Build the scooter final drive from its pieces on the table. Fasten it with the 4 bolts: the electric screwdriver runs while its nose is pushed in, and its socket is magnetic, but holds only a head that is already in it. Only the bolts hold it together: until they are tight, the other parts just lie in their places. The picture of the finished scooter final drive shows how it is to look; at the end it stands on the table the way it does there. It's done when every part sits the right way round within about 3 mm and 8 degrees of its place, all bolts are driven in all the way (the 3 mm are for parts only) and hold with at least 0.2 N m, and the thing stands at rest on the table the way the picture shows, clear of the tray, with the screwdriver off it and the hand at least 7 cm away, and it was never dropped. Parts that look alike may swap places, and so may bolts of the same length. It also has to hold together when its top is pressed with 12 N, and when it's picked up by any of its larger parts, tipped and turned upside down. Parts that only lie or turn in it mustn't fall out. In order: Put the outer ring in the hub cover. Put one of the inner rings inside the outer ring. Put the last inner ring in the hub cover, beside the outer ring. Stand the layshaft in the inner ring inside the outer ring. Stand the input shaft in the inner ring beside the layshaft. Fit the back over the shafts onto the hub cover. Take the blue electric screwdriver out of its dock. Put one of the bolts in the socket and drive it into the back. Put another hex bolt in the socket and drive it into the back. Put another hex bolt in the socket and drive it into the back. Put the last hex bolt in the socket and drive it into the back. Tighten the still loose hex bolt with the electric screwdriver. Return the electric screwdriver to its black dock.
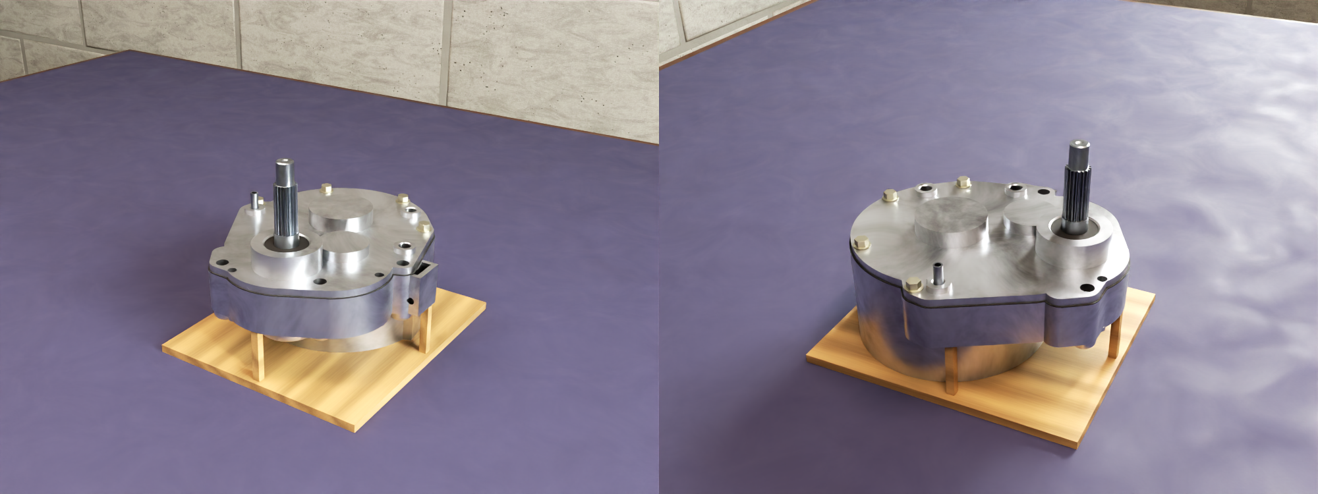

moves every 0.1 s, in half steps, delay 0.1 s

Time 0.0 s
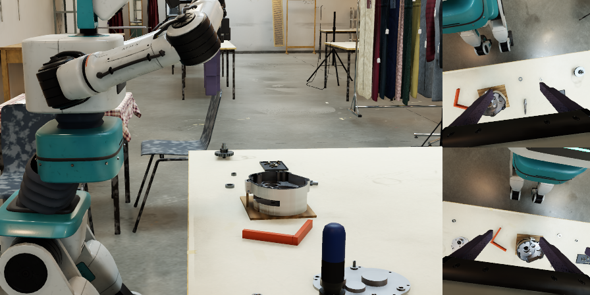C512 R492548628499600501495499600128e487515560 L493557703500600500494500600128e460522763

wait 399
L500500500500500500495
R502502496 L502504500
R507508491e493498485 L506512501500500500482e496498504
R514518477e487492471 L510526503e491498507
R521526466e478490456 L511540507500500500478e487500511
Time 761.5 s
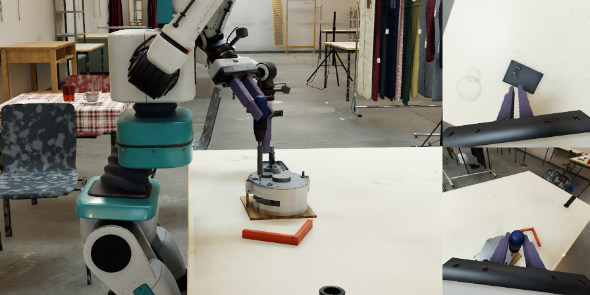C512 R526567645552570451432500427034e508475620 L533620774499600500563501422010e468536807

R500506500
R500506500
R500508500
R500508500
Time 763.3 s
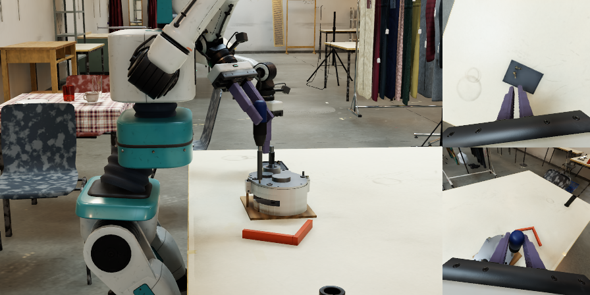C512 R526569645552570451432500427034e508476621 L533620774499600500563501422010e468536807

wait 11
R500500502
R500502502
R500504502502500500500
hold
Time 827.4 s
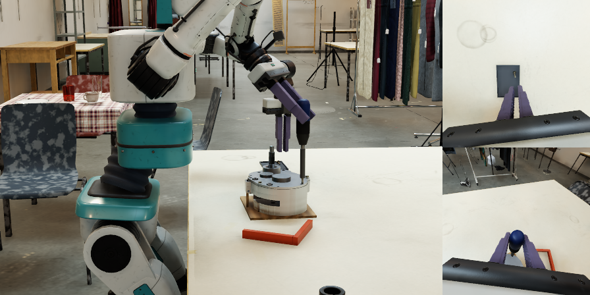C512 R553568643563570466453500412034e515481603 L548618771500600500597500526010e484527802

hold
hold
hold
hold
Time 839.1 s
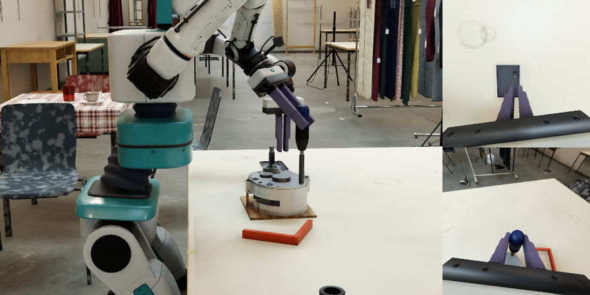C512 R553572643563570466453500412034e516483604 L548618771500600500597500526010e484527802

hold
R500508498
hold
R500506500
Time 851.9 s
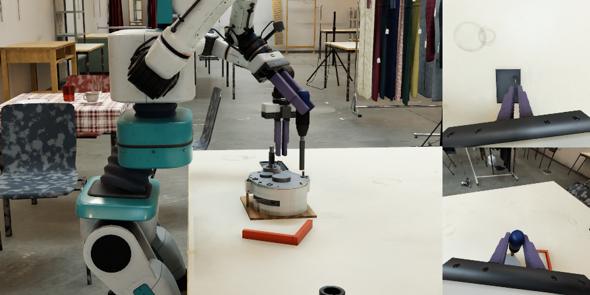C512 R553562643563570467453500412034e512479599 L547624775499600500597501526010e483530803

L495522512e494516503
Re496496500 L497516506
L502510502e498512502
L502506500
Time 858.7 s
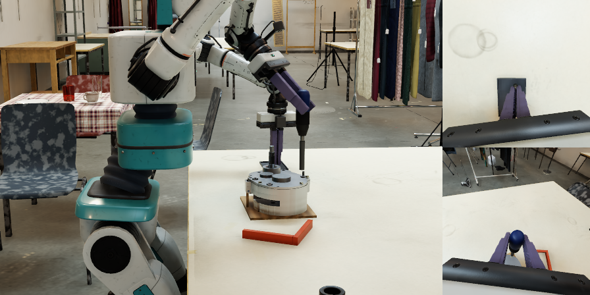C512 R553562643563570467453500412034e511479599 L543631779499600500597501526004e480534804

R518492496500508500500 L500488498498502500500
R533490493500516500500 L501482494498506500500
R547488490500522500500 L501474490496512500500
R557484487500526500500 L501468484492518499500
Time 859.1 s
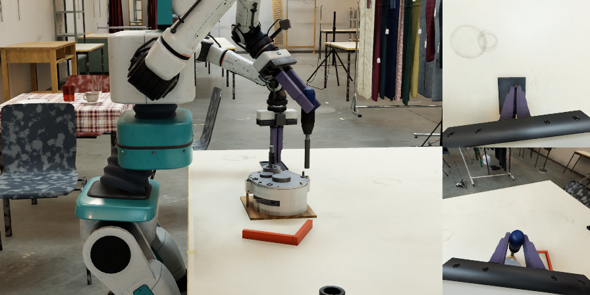C512 R558561642559571461445500417034e513481601 L543628778500600499597501522004e478533805

R560482486500528498500e518508526 L502466478490524501500
R555486487500526498500 L505468470488528501500
R543492490500520498500 L507470467488530499500
R529496495500514498500 L507474465488532497500
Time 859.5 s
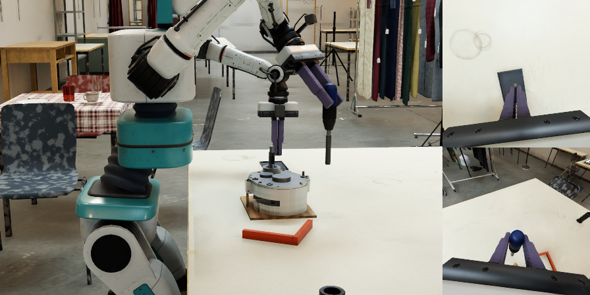C512 R569558639551571451430500428034e517483605 L544621774499600492600502506004e478532805

R518496500500508498500 L508476461486534497500
L510478457486532497500
L510482455486532497500
L508482453486532495500
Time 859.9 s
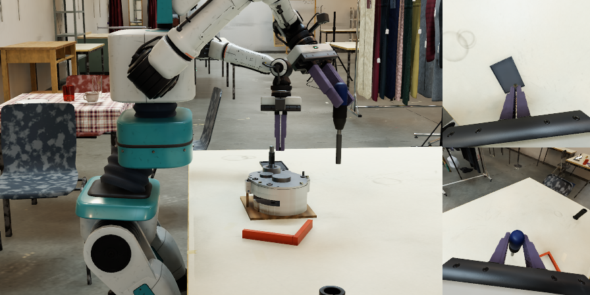C512 R574558638547571447425500433034e518484608 L546615764498598482598498479004e481531804

L508484453486532495500
L508488453485532493500
L508490455485532493500
L510490455487530493500
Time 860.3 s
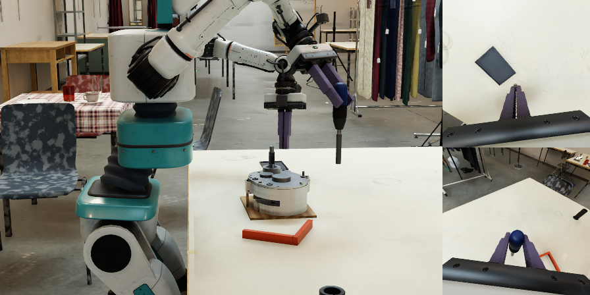C512 R574558638548570447425500433034e518484608 L548613755497596473590492458004e484531803

L510490455487530491500
L508494455485530491500
L508494455485530489500
L510494453485530489500e519498492
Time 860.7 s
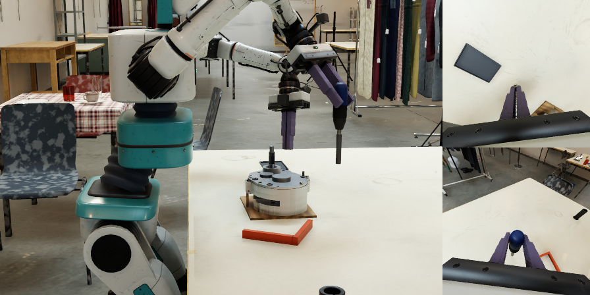C512 R574558638548570447426500433034e518484608 L550611745495593464577481440004e488532801

Re498498502 L510494453485530489500
L510496453485528487500e519504490
L509496451485528487500
L508492453485528485500
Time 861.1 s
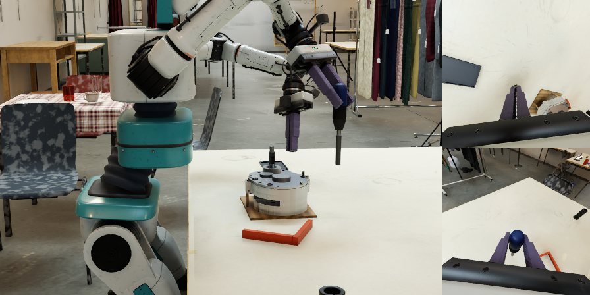C512 R574558638547571447426500433034e518484608 L553610734494589455560467427004e492533799

L506496452485528485500
L508494453485528485500
L510496453485528485500
L508498455484526482500
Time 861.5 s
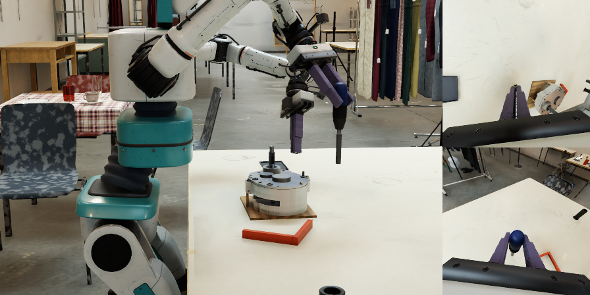C512 R574558638548570447425500433034e518484608 L555608722493584446535451420004e497536796

L506498454484526482500
L508496455486526483500
L510496453486526481500
L508496455484524480500
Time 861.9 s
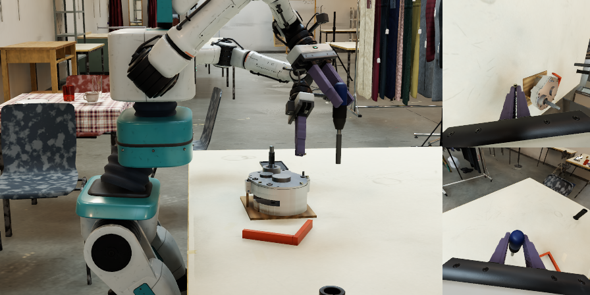C512 R574558638548570447426500433034e518484608 L557608712492578438511439422004e501539793

L508496457484524480500
L510496457484524478500
L510498455484524478500
L510498455484522478500
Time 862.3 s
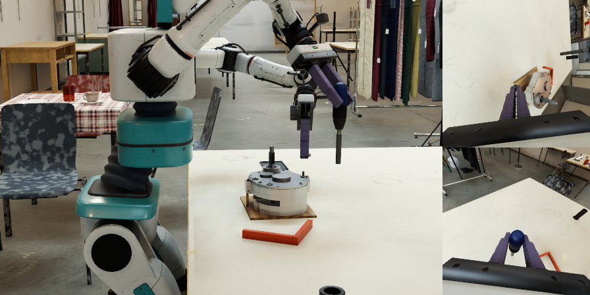C512 R574558638548570447426500433034e518484608 L560607701491571431486430430004e504544790

L510500455484522478500
L508500455484522476500
L508498455484520476500
L508498457484520476500e516518481
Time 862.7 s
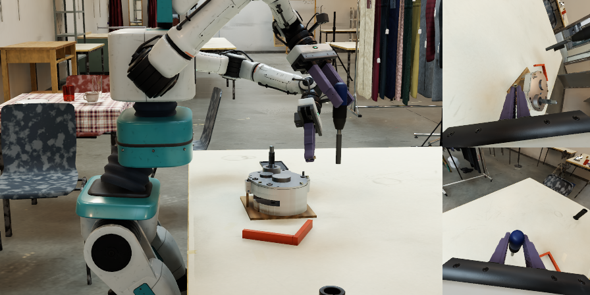C512 R574558638548570447426500433034e518484608 L562607691490564424463427443004e508550786

L508498457484518474500
L508498455484518474500
L508498455484518474500
L510500455484518474500
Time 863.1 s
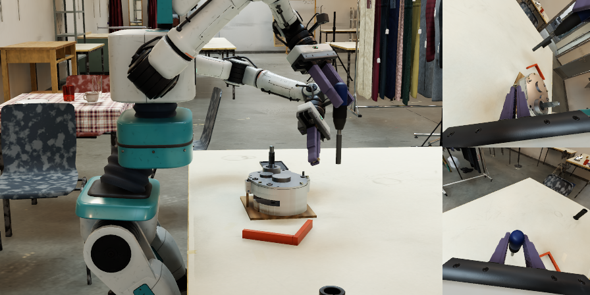C512 R574558638548570447426500433034e518484608 L563606682490558419444429456004e510553782

L510500453484516474500
L509500451484516474500
L508500453485516472500
L510498455483514472500
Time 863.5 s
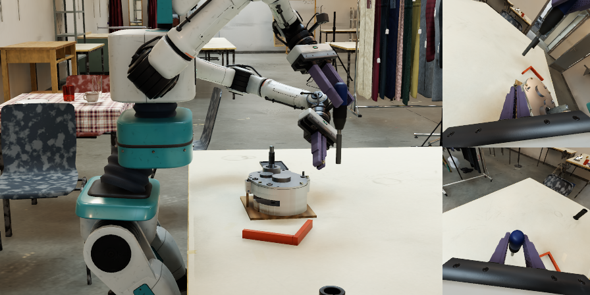C512 R574558638548570447425500433034e518484608 L566606672489550414426438473004e513560776

L510498457483514472500
L510500457485514472500
L508500457485512470500
L510500455485512470500
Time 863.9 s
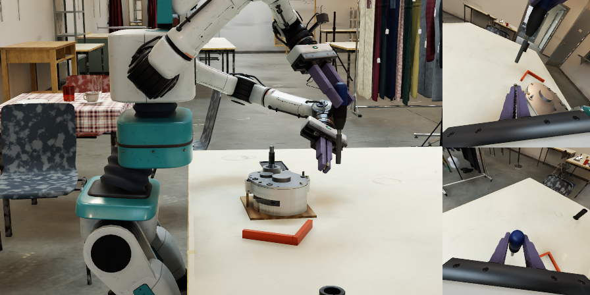C512 R574558638548570447426500433034e518484608 L568606662488541409412453490004e515567768

L510500453483510470500
L508500453483510472500
L510498457485510470500
L510498459485508470500
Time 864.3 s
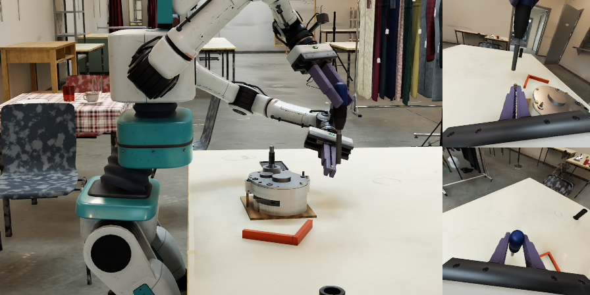C512 R574558638548570447426500433034e518484608 L570606651488531406404473503004e517573759

L510500461485506472500
L509500467488506477500
L506500474492504483500
L504500482493502489500
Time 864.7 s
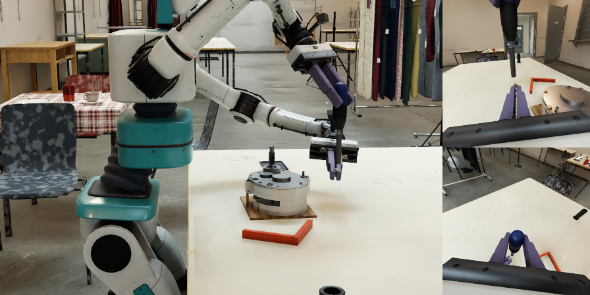C512 R574558638548570447426500433034e518484608 L572605643488523403401494511004e518578750

L501500490497502494500
L500500496
hold
hold
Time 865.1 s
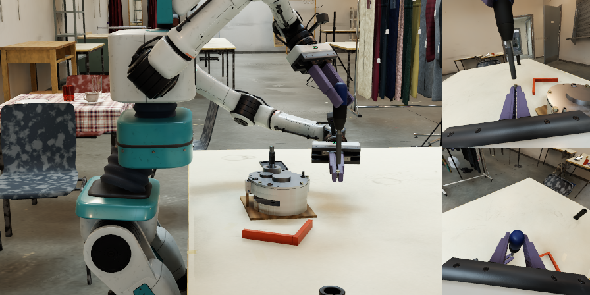C512 R574558638548570447426500433034e518484608 L572605640488521403401500512004e518579747

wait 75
R500500500
R500506500
R500512502
R498514504
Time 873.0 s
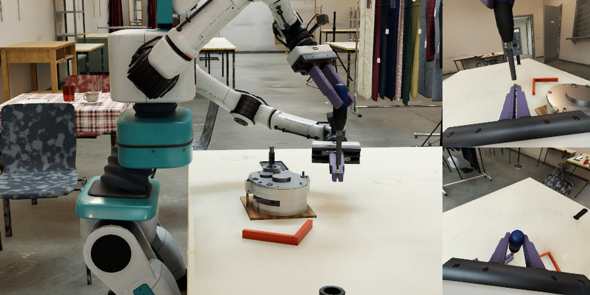C512 R574559638548570447425500433034e519485608 L572605640488521403401500512004e518578747

R498514504
R500512502
R500510500
R500506500
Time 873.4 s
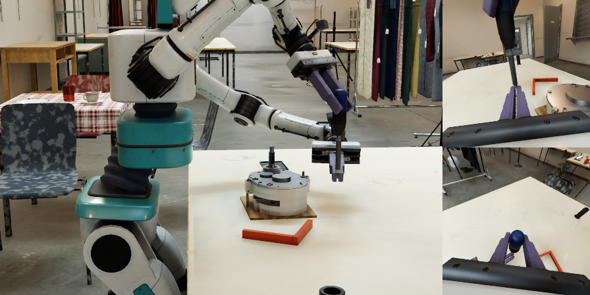C512 R574562639548570447425500433034e520486609 L572605640488521403401500512004e518578747

R500506500
R500508500
R500508500 L500494500
R500508500
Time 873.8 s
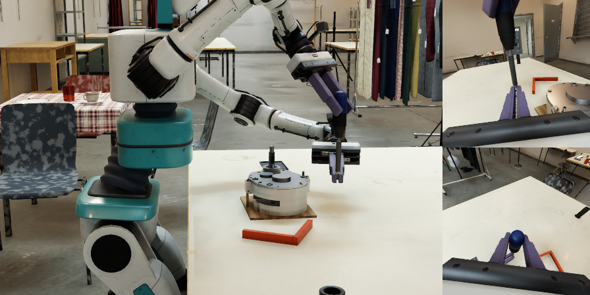C512 R574563639548570447425500433034e520486609 L572606640488522403401500512004e518578747

R500510500
R500510500
R500510500
hold
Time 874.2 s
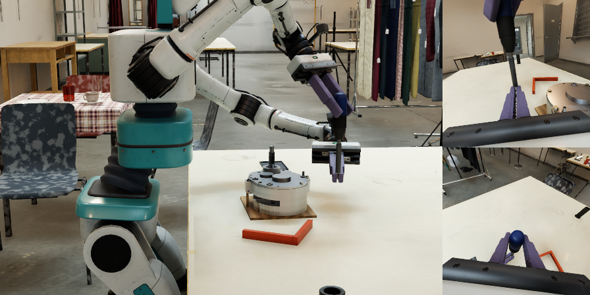C512 R574564639547570447426500433034e520487609 L573606640488522403401500512004e518578747

R500506500
hold
hold
hold
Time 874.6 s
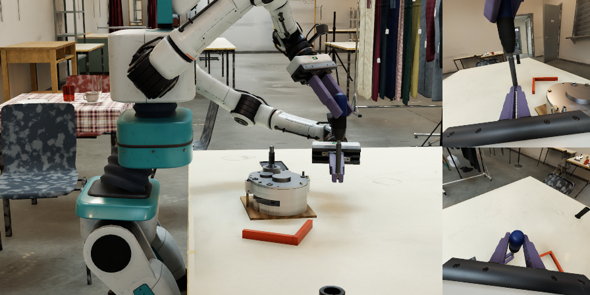C512 R574564639547570447426499433034e520487609 L572606640488522403401500512005e518578747

R500504502
R500502502
R500500502
R500500502
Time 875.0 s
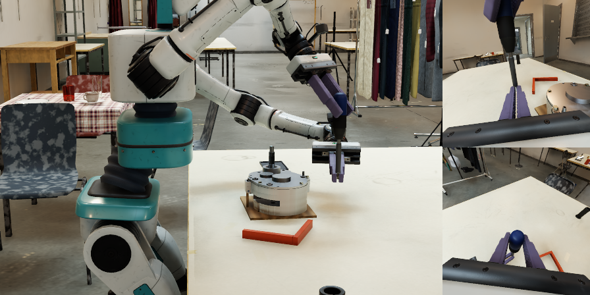C512 R574564639548570447426500433034e520487609 L572605640488522403401500513004e518578747

L500496500498500500500
hold
hold
hold
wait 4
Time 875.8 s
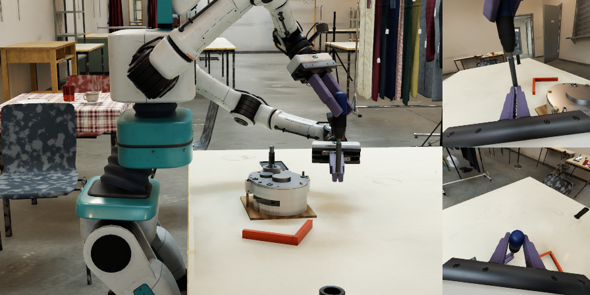C512 R574564639547570446425500433034e520487610 L573605640488522403401500512003e518578747

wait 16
L500498500498500500514
L500498500498500500504
L498498498500500500506
hold
hold
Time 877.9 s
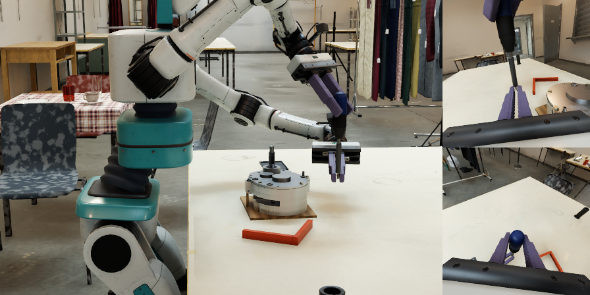C512 R574564639547570447426500433034e520487609 L572604640488521403401500513017e518578747

hold
hold
hold
L500504502500500500514
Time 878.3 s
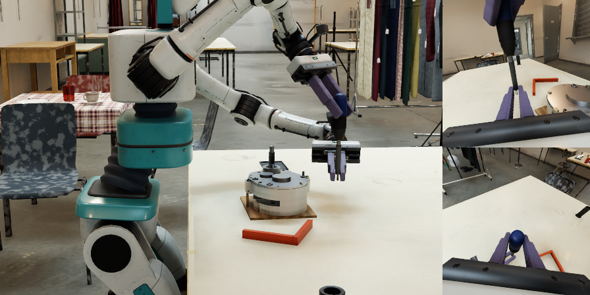C512 R574565639547571448426500433034e521487609 L572605640488521403401500512013e518578747

hold
L500500500500500500486
L500500500
hold
hold
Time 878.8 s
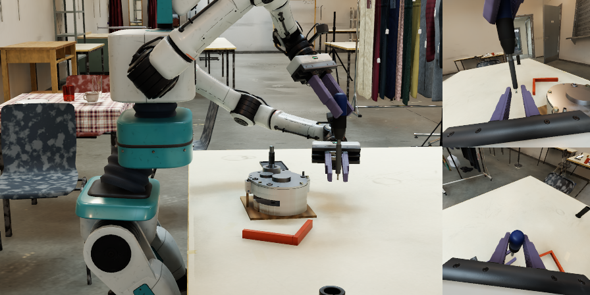C512 R574564639548570447425500433034e520487609 L572605640488521403401500512027e518579747

hold
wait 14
R500496500 L500500502
R500492500 L502498504
R498488500 L501496510
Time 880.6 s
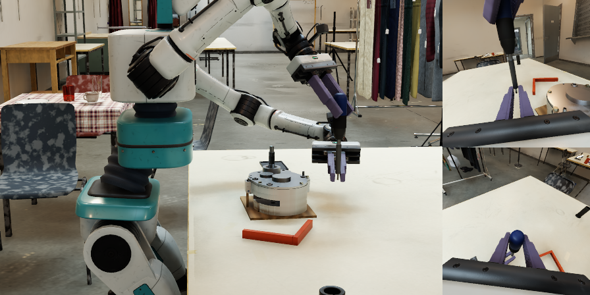C512 R574564639548570447426500433034e520487609 L572605640488521403401500512013e518578747

R492480499 L502492518
R484474499 L503484528500500500503
R470470499 L504470539
R456474498 L506458545500500500505
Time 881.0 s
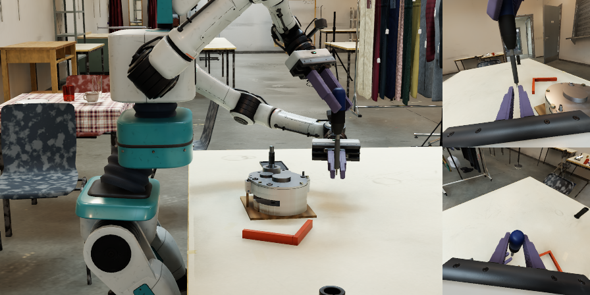C512 R572560639548571447426501433034e518484607 L573602645488521403401500512013e517577752

R440480496 L506448547
R430494493 L506446543
R424508493 L505450537
R422518495e484482504 L503460528
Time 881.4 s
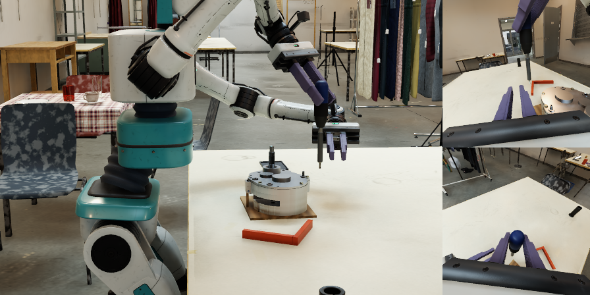C512 R558557638548570448426501433034e513480605 L575591655488521403401500512018e517572760

R422522495 L502472520
R428522495 L501484512498500500505
R442520497
R458516498
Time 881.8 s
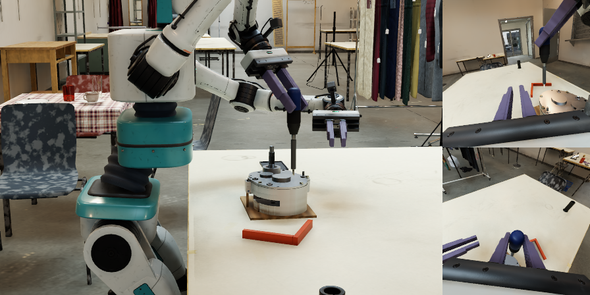C512 R542562637548570447426501433034e511477607 L575586659488521403401500512018e517570762

R472510499
R482506500 L498500500500500500497
hold
hold
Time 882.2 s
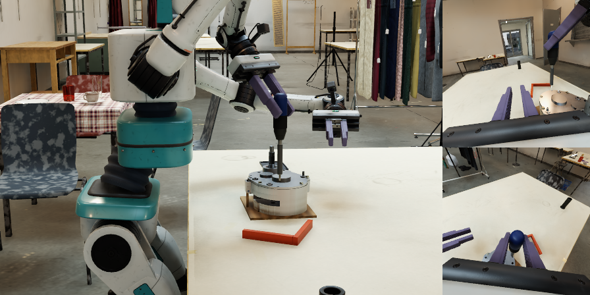C512 R537564636548570447426500433034e511477609 L575586659488521403401500512023e517570762

hold
hold
hold
hold
hold
hold
L500500500
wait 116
R500500500
R498504500
